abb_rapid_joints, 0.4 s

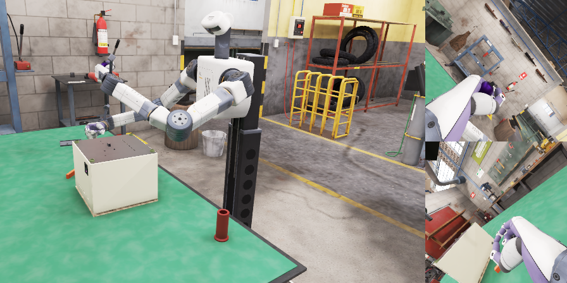R joints 28 36 -32 71 141 -48 -18, 610 -155 138, -11 99 -7, 99 12 11, 0, tips 18 40 105, 19 52 109, 7 43 68, -10 41 61, -21 40 55. L joints 64 15 -50 81 133 -44 24, 532 -131 453, -64 -76 8, -76 63 -12, 0, tips 35 -63 103, 20 -37 69, 5 -36 69, -9 -32 65, -22 -30 62. Torso joints 679. Base. Camera 834 1456 655, -44 -84 -32, -89 45 5
T_ROB_R: MoveAbsJ [27.9,35.7,-31.8,70.7,140.8,-47.5,-17.5], vmax, fine, tool0;
T_ROB_R: g_MoveTo 0.0;
T_ROB_R: Set_thumb [17.6,39.6,105.3];
T_ROB_R: Set_index [18.9,52.4,108.7];
T_ROB_R: Set_middle [6.5,43.4,68.4];
T_ROB_R: Set_ring [-9.5,41.2,61.0];
T_ROB_R: Set_little [-21.4,40.0,54.9];
T_ROB_L: MoveAbsJ [64.2,14.8,-50.4,81.1,133.1,-44.3,24.2], vmax, fine, tool0;
T_ROB_L: g_MoveTo 0.0;
T_ROB_L: Set_thumb [35.5,-63.2,102.9];
T_ROB_L: Set_index [19.7,-36.6,68.9];
T_ROB_L: Set_middle [5.4,-35.6,68.8];
T_ROB_L: Set_ring [-8.9,-31.8,64.6];
T_ROB_L: Set_little [-21.7,-30.1,62.4];
Set_torso [678.8];
Set_base [0.0,0.0,0.0];

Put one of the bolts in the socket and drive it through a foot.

T_ROB_R: MoveAbsJ [26.4,28.3,-31.0,71.6,141.8,-51.8,-9.0], vmax, fine, tool0;
T_ROB_R: Set_thumb [18.5,42.1,104.7];
T_ROB_R: Set_index [19.1,50.9,107.9];
T_ROB_R: Set_middle [6.5,43.5,68.7];
T_ROB_R: Set_ring [-9.6,41.3,60.9];
T_ROB_R: Set_little [-21.0,40.2,55.4];
T_ROB_L: MoveAbsJ [64.5,14.9,-50.6,81.2,132.9,-44.2,24.3], vmax, fine, tool0;
T_ROB_L: Set_thumb [33.9,-65.2,102.0];
T_ROB_L: Set_index [20.8,-44.5,58.9];
T_ROB_L: Set_middle [6.4,-45.6,56.8];
T_ROB_L: Set_ring [-10.1,-42.0,50.0];
T_ROB_L: Set_little [-22.1,-40.2,45.0];
Set_base [0.0,0.1,0.0];
